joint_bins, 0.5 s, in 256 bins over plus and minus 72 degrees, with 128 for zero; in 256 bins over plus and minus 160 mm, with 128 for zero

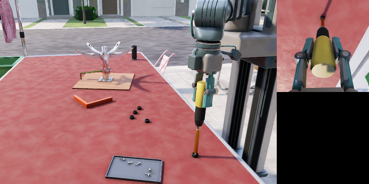R joints -53 89 132 132 0 -89 43, 482 582 188, 1 2 -100, -19 98 1, 34. Torso joints 694. Base. Camera 783 1169 456, -19 -91 -36, -98 20 0

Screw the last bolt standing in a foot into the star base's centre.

128 128 130 130 128 128 200 54 128 128 128 128
